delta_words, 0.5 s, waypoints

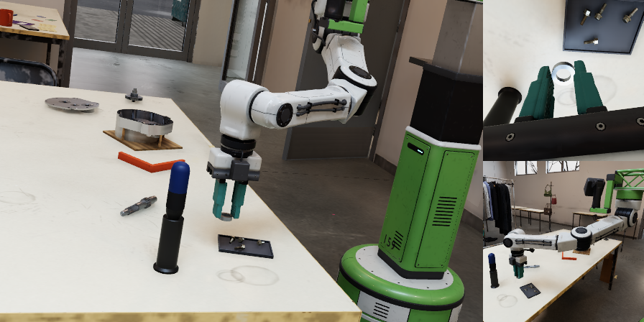R 48 462 1266, 0 100 0, 95 0 31, 27. Base. Camera 553, 5 27 96, 99 -17 0

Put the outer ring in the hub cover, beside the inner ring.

R right 0 close 5 B511358501
